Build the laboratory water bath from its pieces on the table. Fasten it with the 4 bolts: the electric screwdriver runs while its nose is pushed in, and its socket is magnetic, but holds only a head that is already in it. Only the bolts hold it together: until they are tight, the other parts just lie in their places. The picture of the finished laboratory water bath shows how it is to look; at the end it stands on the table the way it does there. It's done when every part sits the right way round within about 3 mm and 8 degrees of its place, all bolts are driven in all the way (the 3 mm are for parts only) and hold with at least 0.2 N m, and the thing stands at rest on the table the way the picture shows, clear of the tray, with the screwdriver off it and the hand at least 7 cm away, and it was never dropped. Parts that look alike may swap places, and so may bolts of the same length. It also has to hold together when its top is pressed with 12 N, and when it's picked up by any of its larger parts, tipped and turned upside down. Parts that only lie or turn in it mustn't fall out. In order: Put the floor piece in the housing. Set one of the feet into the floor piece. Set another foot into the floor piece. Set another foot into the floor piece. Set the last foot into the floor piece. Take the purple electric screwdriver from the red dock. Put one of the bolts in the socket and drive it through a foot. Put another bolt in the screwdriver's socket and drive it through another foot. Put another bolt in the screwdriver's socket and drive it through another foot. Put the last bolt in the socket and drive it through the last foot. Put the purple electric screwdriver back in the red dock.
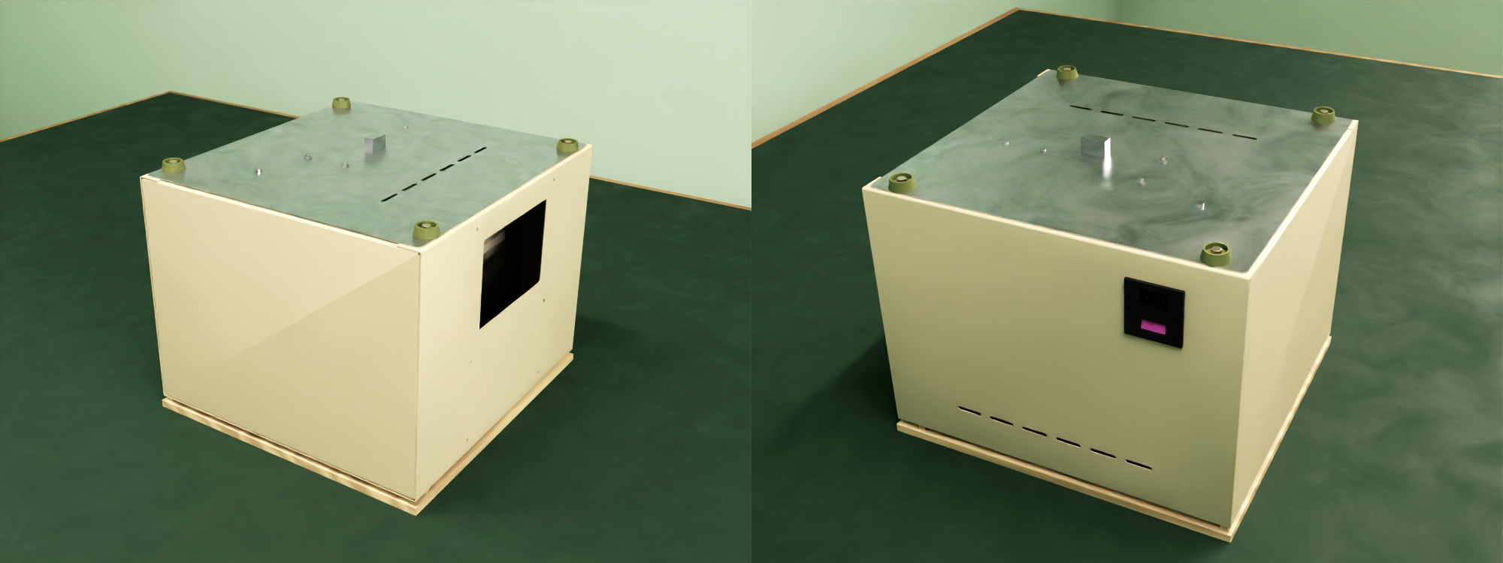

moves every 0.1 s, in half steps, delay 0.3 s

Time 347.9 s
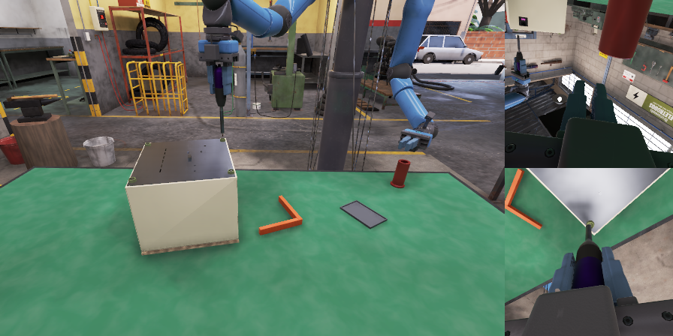C527 R480538432500600500407500536031e521491500 L636588461426501433567499426011e669538563

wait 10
R500500504
R499504506
R498508508
R500508509
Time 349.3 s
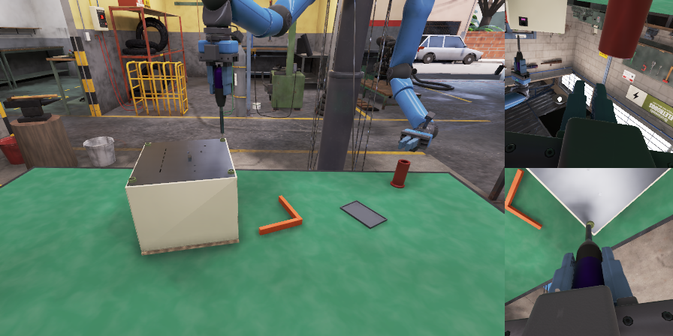C527 R480538433500600500407500536031e521491500 L636588461426501433567499426011e669538563

R502506505
R501502503
hold
hold
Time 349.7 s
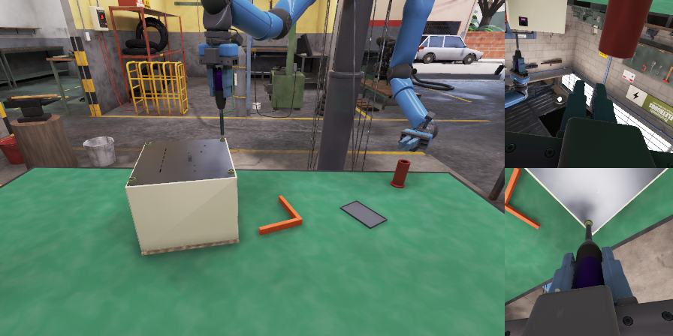C527 R480540434500600500407500536031e522493501 L636588461426501433567499426011e669538563

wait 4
R500498500
hold
R500502500
R500506500
hold
hold
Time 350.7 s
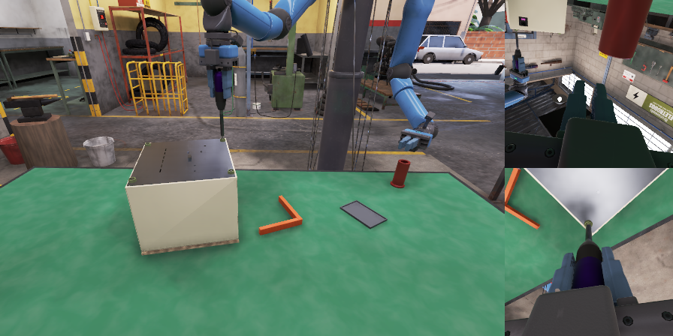C527 R480541434500600500407500536031e522493501 L636588461426501433567499426011e669538563

hold
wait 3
R502498501
R501494503
hold
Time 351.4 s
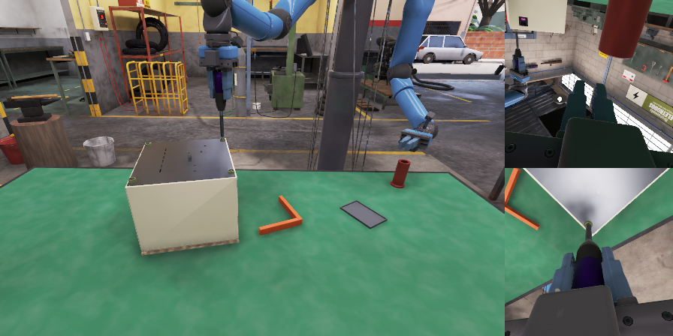C527 R480541434500600500407500536031e522493501 L636588462426501433567499426011e669538563

R500496500
R500500500
R502502501
hold
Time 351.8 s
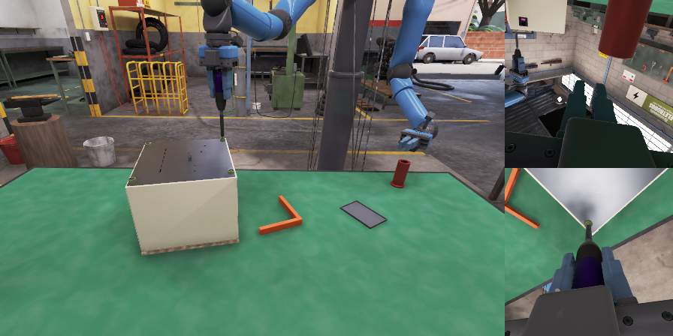C527 R480541434500600500407500536031e522493502 L636588461426501433567499426011e669538563

hold
R500498500
hold
hold
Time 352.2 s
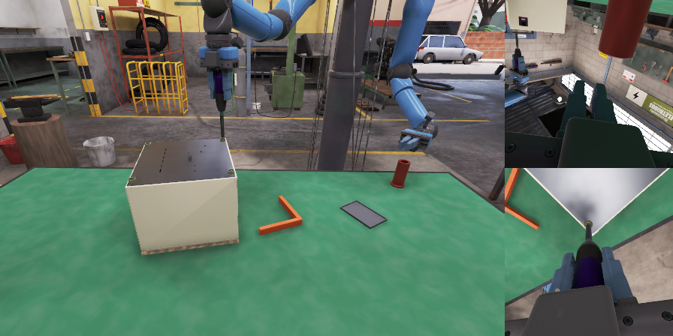C527 R480542434500600500407500536031e522493502 L636588461426501433567499426011e669538563

hold
R500494500
R500496500
R500500500
R501504503
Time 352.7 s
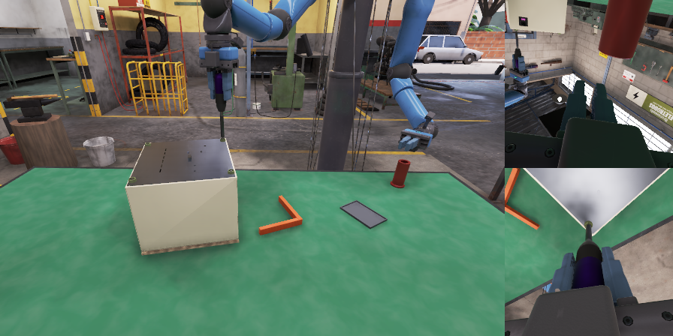C527 R480542434500600500407500536031e522493502 L636588461426501433567499426011e669538563

R501504503
hold
hold
hold
